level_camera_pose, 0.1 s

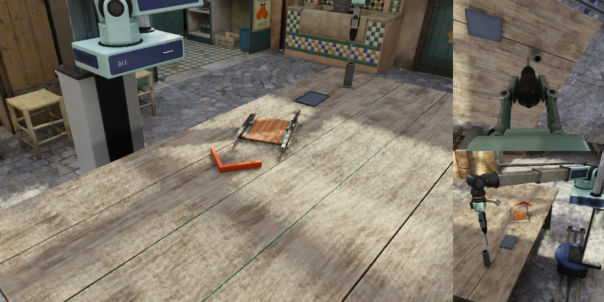R 549 318 1650, 0 100 1, 38 -1 92, 37. Base. Camera 610, 0 50 87, 100 0 0
R637580662500600501538499592037 B500500500

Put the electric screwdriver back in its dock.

R642579669501600501539499592000
